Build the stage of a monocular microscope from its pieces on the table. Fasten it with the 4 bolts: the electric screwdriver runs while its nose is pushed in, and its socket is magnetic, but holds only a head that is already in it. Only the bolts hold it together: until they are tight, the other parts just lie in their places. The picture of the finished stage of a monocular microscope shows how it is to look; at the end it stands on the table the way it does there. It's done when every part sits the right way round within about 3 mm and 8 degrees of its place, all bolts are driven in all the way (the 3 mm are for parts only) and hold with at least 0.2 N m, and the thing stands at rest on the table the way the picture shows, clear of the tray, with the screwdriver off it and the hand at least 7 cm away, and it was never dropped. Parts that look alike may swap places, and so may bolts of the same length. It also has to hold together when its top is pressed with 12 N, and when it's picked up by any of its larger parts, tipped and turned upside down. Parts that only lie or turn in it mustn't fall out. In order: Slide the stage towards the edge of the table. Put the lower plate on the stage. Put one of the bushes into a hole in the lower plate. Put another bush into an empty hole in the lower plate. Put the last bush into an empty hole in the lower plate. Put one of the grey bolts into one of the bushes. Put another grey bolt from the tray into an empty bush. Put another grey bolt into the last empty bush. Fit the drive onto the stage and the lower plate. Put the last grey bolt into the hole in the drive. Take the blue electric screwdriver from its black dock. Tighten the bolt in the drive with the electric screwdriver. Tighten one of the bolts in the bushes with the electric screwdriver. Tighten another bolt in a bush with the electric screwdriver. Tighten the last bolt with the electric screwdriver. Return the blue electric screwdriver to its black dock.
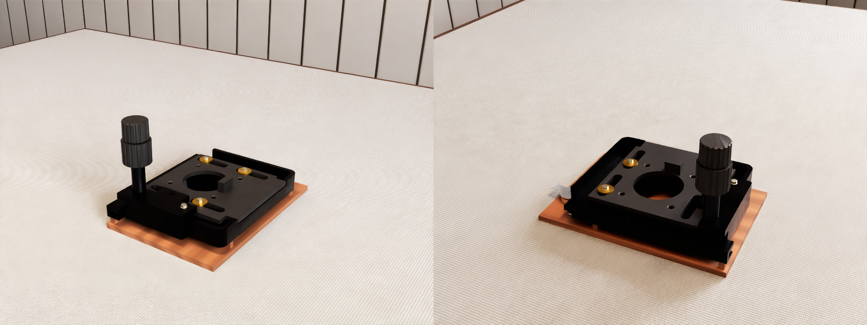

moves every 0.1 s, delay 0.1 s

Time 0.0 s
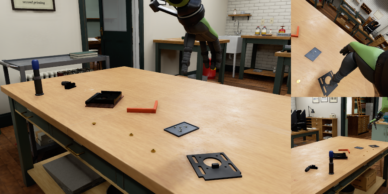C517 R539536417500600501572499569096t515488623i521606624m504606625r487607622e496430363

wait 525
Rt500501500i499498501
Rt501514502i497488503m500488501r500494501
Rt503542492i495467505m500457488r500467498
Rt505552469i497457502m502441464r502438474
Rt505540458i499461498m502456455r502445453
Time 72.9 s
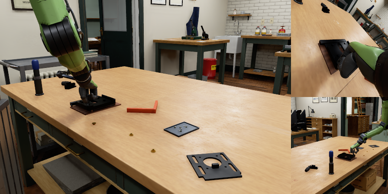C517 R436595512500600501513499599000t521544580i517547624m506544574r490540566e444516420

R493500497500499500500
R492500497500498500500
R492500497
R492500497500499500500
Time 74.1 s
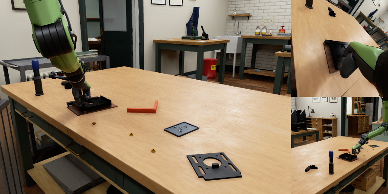C517 R429595509500600501507499600000t521544580i517548625m506544574r490540566e440517418

Ri501495498
hold
hold
Ri501494498
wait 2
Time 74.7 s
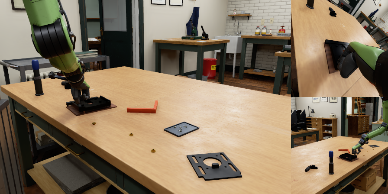C517 R429595509500600501506499600000t521544580i517548625m506544574r490540566e439517418

Ri501496498
hold
R499500499
R501500500i500496499
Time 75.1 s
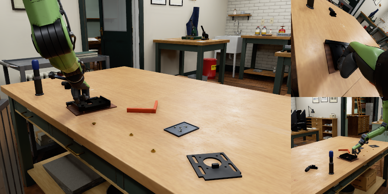C517 R428595509500600501506499600000t521544580i518546624m506544574r490540566e439517418

R502497500500501500500
R503490499i500498499
R502484499500501500500i500501500
R501479500500501500500
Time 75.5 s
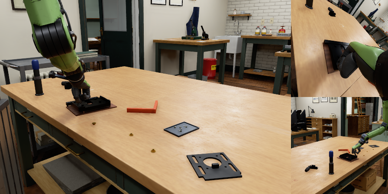C517 R430592509500600501508499600000t521544580i518543623m506544574r490540566e441516417

R500479501i499503501
R499482501500501500500i499503501
R499486501
R499491500i500502501
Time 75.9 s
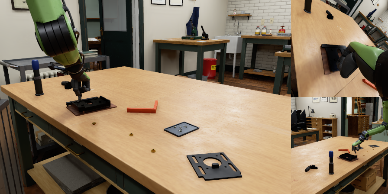C517 R430584510500600501509499600000t521544580i517547624m506544574r490540566e444515416

R500496500
R500498500
hold
hold
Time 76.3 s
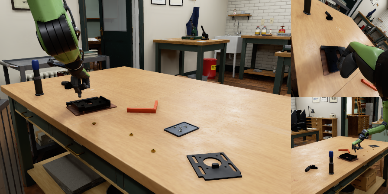C517 R429582510500600501509499600000t521544580i517548625m506544574r490540566e444514415

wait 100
Rt500501506i499507502m500499503
Rt499495525i500523504m499503520
Rt496472541i502542503m499519540
Rt495449536i503548498m500550545
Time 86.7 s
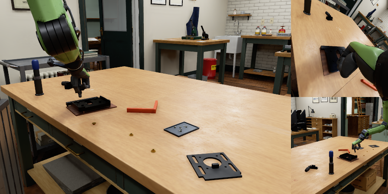C517 R429583510500600501509499600000t520543596i517561628m505544587r490540566e444514415

Rt496452519i506537496m501558530
Ri505519496m501538511
Rt499487497m501520500
hold
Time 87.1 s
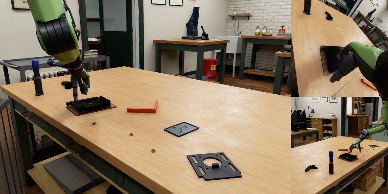C517 R429583510500600501509499600095t516492624i523605625m506600626r490540566e444514415

hold
Rm500502500
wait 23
R500497500t500512501i500492500m500492500
R501491501500501500500t500517501i500488500m500487500
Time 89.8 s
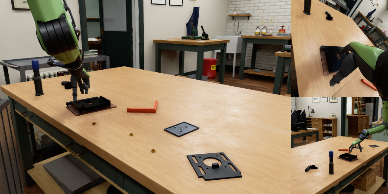C517 R429582510500600501509499600096t515488623i523604625m506606625r490540566e444514415

R501485501t500515501i500488500m500488500
R500481500500501500500t500512500i500489500m500488500
R500481500500501500500i500494500m500489500
R500485500500501500500i500495500m500495500
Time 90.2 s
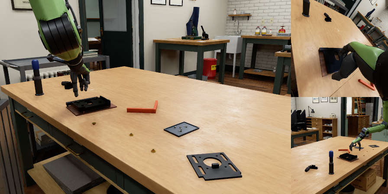C517 R430576510500600501511499599068t515507624i523588625m506590625r490540566e447513415

R500491500500501500500t500501500i500499500m501500500
Rt500506500i500497500m500499500r500500499
Rt500510500i500495500m500496500r500500497
hold
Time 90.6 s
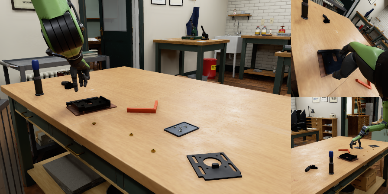C517 R430573510500600501512499599059t515512624i523585625m507587625r490540566e448513415

Rt500496500i500501500m500499500r500500501
Rt500492500
hold
hold
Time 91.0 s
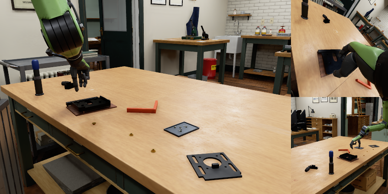C517 R430573510500600501512499599058t515511624i523584625m506584625r490540566e448513415

hold
R500502500
R500509500e500509500
R499517500e500518500
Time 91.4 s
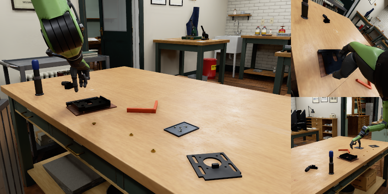C517 R430574510500600501512499599060t515509624i523584625m506584625r490541566e448514415

R499522500e501524500
R500523500e501524500
R500520500e501521500
R500512500
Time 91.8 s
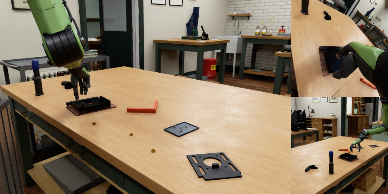C517 R430585510500600501512499599060t515509624i523584625m506584625r490541566e448524415

hold
hold
hold
hold
hold
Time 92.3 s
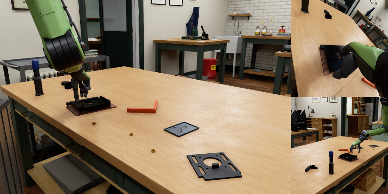C517 R430585510500600501512499599060t515509624i523584625m506584625r490541566e448524415

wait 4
R499500500 B497500504
R495500502500499500500 B490500514
R489500504500497500500 B481500527
R484499506501496500500 B473499540
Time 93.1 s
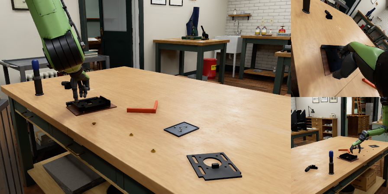C517 R427585509500600501508499600060t515509624i523584625m506584625r490541566e446526414

R480499506501495500500 B465498552
R479500506500494499500 B458498561
R481500504500495499500 B453497567
R484499502500496500500 B449496573
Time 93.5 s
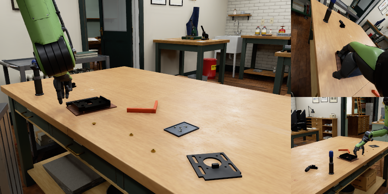C517 R406585503501600501485499599060t515509624i523584625m506584625r490541566e440529410

R486499501500497501500 B446496577
R491500500500498500500 B445496577
R495500500 B445496577
B447496574
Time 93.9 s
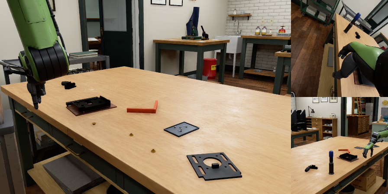C517 R385585484500600501459499591060t515509624i523584625m506584625r490541566e441530402

R502501500 B451497569
R507501501500502500500 B456497562
R511500503500503500500 B463498553
R513500505500504500500 B470498542
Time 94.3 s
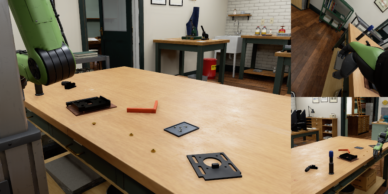C517 R378585465500600501443499582060t515509624i523584625m506584625r490541566e449529397

R516501506500504500500 B478499530
R519501506500505500500 B486499518
R521500506500505500500
R520501506500505500500 B500499496
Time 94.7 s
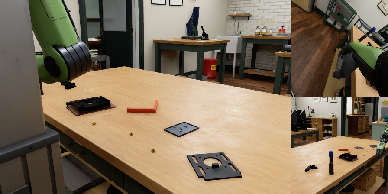C517 R384585460500600501442499582060t515509624i523584625m506584625r490541566e459526398

R519501506500505500500 B501499487
R518500505500505500500 B500499478
R517499503500504500500 B500499470
R517499502500504500500 B500499461
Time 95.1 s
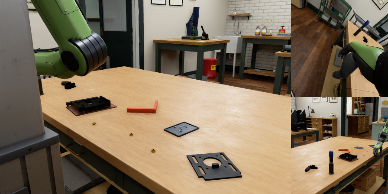C517 R398585463499600501453499588060t515509624i523584625m506584625r490541566e469523397

R516499502500504500500 B500499454
R514500502499504500500 B500499447
R513500501499503500500 B500499441
R513500500500503500500 B500499435
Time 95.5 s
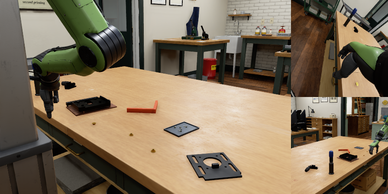C517 R421585463499600500472500596060t515509624i523584625m506584625r490541566e481519389

R512500499500503500500 B500499429
R511500499500503500500 B500499424
R509499498500502500500 B500499422
R507499498500502500500 B499499419
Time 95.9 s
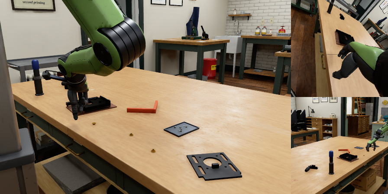C517 R446585458499600499494501600060t515509624i523584625m506584625r490541566e491516373

R506499499 B499499417
R505500499500501500500 B499499415
R504500498 B500499415
B499499416
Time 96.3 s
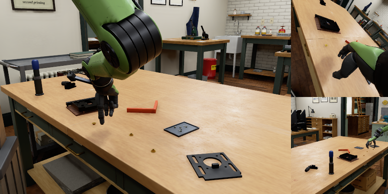C517 R473585445498600500521501598060t515509624i523584625m506584625r490541566e496515352

B499499418
R498500502 B499499419
R498500502 B499499422
R497500503500499499500 B499499427
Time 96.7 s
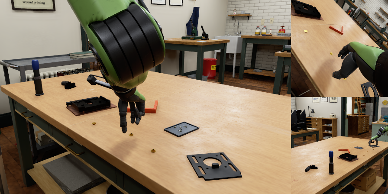C517 R494585427498600500544501590060t515509624i523584625m506584625r490541566e493515332

R495500505500498499500 B499499433
R494500507 B499499438
R494500508500498499500 B499499444
R494500508500497499500 B499499451
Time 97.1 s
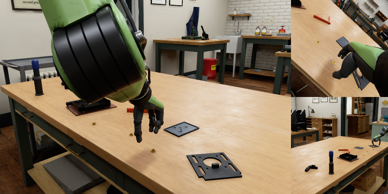C517 R505585412499600500559501581060t515509624i523584625m506584625r490541566e485517319

R494500509501497499500 B499499459
R493500511501497499500 B500499466
R493500512500497499500 B500499473
R492500513500497500500 B499499483
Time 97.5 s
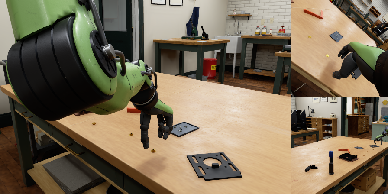C517 R509585404500600501564499577060t515509624i523584625m506584625r490541566e478520314

R492500514500497500500 B499499492
R491500513500497499500
R493500511500497499500
R495500508
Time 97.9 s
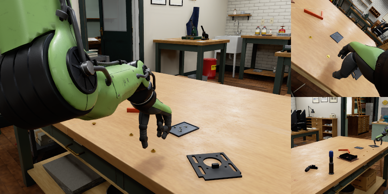C517 R507585408501600501562499578060t515509624i523584625m506584625r490541566e473524317

R497500504500499500500
hold
hold
hold
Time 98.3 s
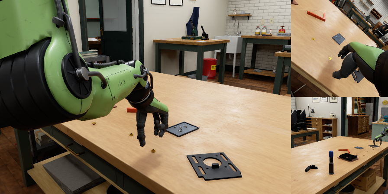C517 R506585409501600501561499579060t515509624i523584625m506584625r490541566e472524318

hold
hold
hold
B500500500
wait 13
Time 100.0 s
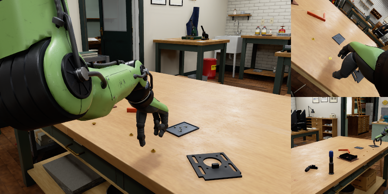C517 R506585409501600501561499579060t515509624i523584625m506584625r490541566e472524318

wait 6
R504502501500503501500
R508503501499507503500
R515505501498512504500
R520506499498516505500
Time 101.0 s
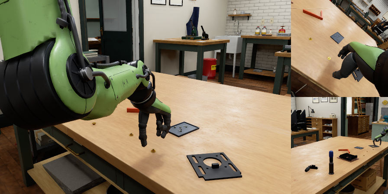C517 R509586409497600500569502573060t515509624i523584625m506584625r490541566e474525321

R522505498498517505500
R522503496498518504500
R522501494498518503500
R522500492498518503500
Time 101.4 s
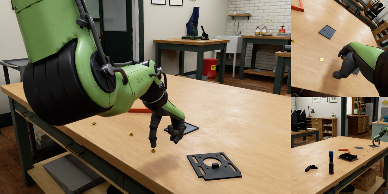C517 R518588407490599499585509552060t515509624i523584625m506584625r490541566e480525325

R522500492498518502500
R522499491498518502500
R521498491498518501500
R519498491498519501500
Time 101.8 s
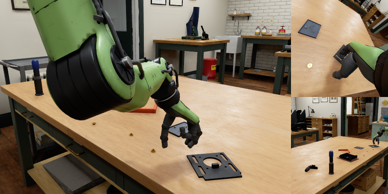C517 R527588404487599499595513527060t515509624i523584625m506584625r490541566e486524327

R519498492498519501500
R518498492499518500500
R517498492499518500500
R516497492498518500500
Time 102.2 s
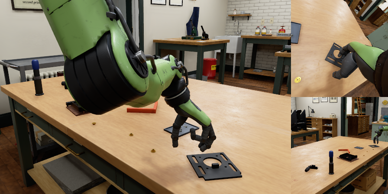C517 R535587400486599502599514496060t515509624i523584625m506584625r490541566e490523331

R514497492498518500500
R513498493498518500500
R513499493498519500500
R512499494499519499500
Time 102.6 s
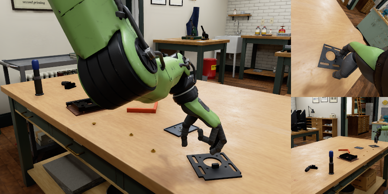C517 R539587397486599502595514473060t515509624i523584625m506584625r490541566e493523335

R510500494499518499500
R509501495498518500500
R508501496498518500500
R507501497498519500500
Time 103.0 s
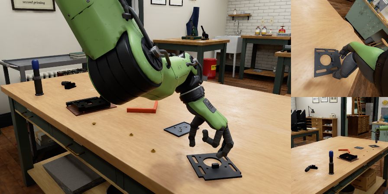C517 R543587395488599504584512448060t515509624i523584625m506584625r490541566e495523341

R506502498498518500500
R505503498498518499500
R504504498498518499500
R504504499498519499500
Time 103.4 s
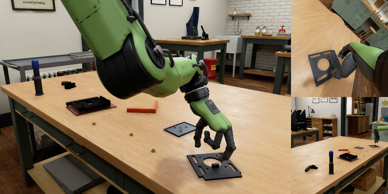C517 R545589394490599504567510427060t515509624i523584625m506584625r490541566e496523348

R503504500498518499500
R502505500497518499500
R502507499497518499500
R502507499497518498500
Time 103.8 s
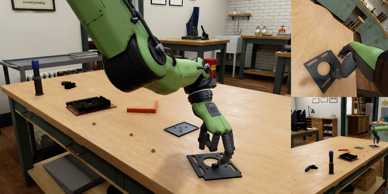C517 R546591394492600503545506411060t515509624i523584625m506584625r490541566e498522357

R503508498497518497500
R503509496497518497500
R503508494498515496500
R504506494498511496500
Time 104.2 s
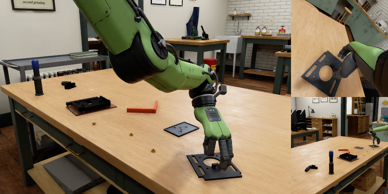C517 R548595393497600501521501402060t515509624i523584625m506584625r490541566e499521365

R503504495499507498500
R502502497499505499500
R501501498
hold
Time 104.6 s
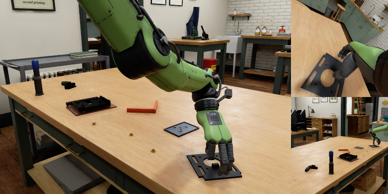C517 R549596391499600499513500401060t515509624i523584625m506584625r490541566e500520367

hold
hold
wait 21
R500502500
R501503500
